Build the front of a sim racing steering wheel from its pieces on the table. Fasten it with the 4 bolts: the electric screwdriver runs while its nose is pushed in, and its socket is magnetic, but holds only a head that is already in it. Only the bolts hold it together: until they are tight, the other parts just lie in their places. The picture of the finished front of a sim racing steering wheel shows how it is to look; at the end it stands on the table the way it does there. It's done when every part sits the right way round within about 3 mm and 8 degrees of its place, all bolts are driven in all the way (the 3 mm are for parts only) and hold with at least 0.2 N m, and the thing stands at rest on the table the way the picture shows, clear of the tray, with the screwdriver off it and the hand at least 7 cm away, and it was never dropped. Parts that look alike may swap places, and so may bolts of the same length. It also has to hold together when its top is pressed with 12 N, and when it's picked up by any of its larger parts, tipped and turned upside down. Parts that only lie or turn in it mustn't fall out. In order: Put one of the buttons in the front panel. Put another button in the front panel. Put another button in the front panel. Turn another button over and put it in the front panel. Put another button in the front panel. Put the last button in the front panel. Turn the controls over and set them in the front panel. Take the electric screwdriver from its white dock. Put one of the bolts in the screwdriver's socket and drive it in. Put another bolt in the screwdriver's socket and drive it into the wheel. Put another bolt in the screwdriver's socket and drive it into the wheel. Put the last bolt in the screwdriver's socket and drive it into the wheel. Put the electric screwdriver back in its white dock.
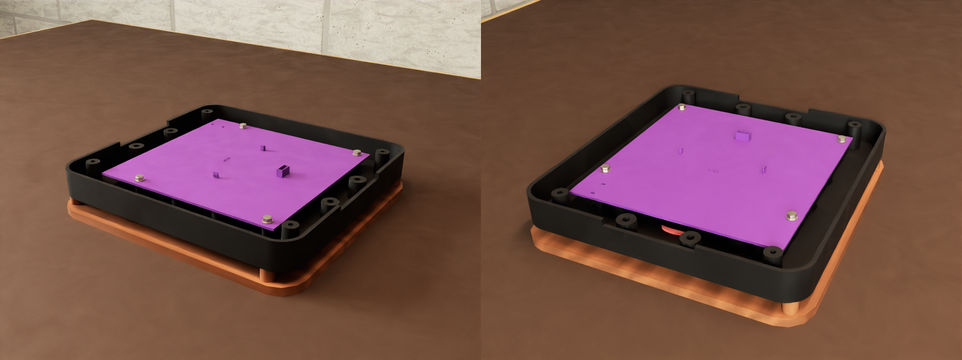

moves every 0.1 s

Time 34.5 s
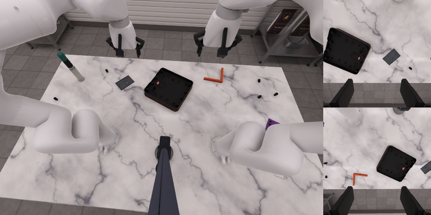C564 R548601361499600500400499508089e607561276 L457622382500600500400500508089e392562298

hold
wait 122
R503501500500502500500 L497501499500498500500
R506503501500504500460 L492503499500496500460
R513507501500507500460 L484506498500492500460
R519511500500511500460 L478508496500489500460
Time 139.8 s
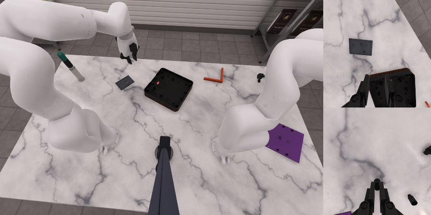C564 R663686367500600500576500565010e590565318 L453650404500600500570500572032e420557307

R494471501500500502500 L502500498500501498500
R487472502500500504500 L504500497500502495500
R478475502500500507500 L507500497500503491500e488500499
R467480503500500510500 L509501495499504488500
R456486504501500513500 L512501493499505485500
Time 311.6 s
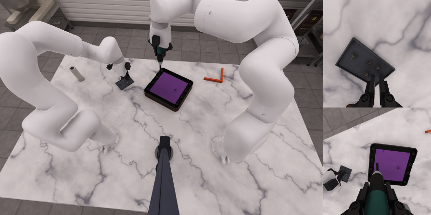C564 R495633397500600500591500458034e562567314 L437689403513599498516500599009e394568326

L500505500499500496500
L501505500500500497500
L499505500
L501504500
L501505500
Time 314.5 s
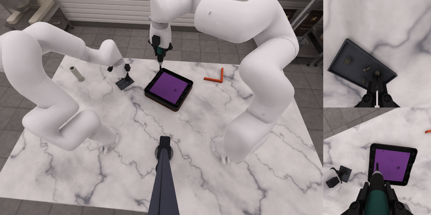C564 R496633397500600500591500458034e562567314 L437694403516599497516500599003e397568329

Le527491498
Le525493498
hold
hold
hold
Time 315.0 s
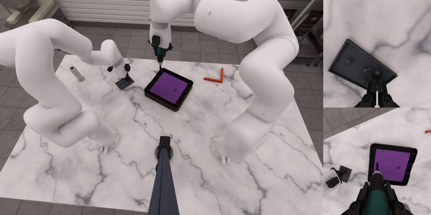C564 R496633397500600500591500458034e562567314 L437694403515599498516500599003e406565328

hold
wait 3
R500498499
R501496497500502500500 L500497500
R502493493500504500500 L500494500
R505489487500507500500 L500487501
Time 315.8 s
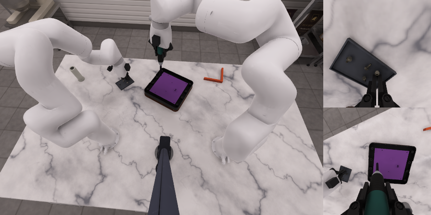C564 R496631395500600500589500455034e563566313 L437692403516599498516500599003e407565327

R507485481500510500500 L500481500
R509480475500514500500 L500471501e515489479
R509477472500515500500 L500467499500501500500
R509479473500514500500 L501466500500504499500
R509483478500512500500 L504471498500506498500
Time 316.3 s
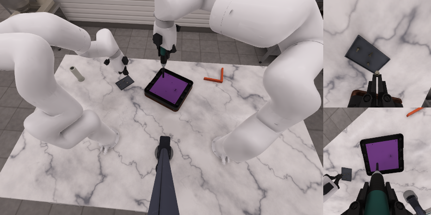C564 R501622382499600500576501435034e570560302 L437677403516599498520499598003e414560317

R507489484499508499500 L507480498501510496500
R504492491499505499500 L510489496502514495500
R502497496 L510496495502515494500
L513498496503517493500
L512501495504517493500
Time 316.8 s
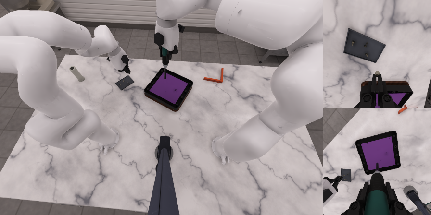C564 R502619379500600499571500430034e572559299 L443672401525597497544491589003e418558312

L513501495505517493500
R500499500 L513500496505516494500
L513500497505517494500
L513499497505517493500
L513500495505516493500
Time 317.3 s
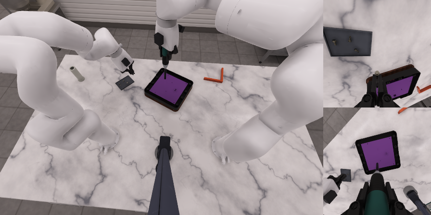C564 R502619379500600499571499430034e572559299 L450672399536593497567477570003e418558312

L513499496506516493500
L513499496507517493500
L512499497507516493500
L513500495507516493500
L512500495508515493500e504500500
